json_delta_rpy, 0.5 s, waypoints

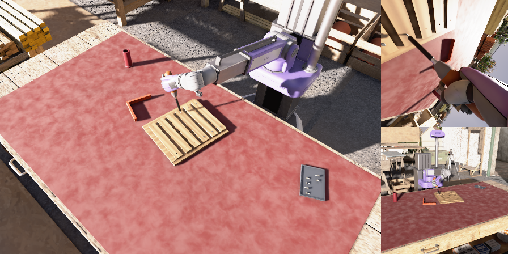R 644 -256 152, -64 -69 -35, 76 -50 -41, 0, tips 36 65 102, 19 31 74, 6 29 74, -8 26 69, -20 27 69. Base. Camera 1391 502 1092, -48 -41 -77, -64 77 0

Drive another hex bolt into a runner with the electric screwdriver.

{"arm": {"position": {"x": -0.4, "y": 0.1, "z": -0.3}, "rotation": {"roll": 0.3, "pitch": -0.2, "yaw": 0.0}, "thumb": {"thumb_x": -2.6, "thumb_y": 4.9, "thumb_z": -2.8}, "index": {"index_x": 0.0, "index_y": 0.0, "index_z": -12.0}, "middle": {"middle_x": 0.0, "middle_y": 0.4, "middle_z": -2.0}, "ring": {"ring_x": -0.9, "ring_y": 3.0, "ring_z": -16.9}, "little": {"little_x": 3.7, "little_y": -0.1, "little_z": -17.0}}, "base": {"forward": 0.1, "left": 0.1, "turn_left": 0.0}}
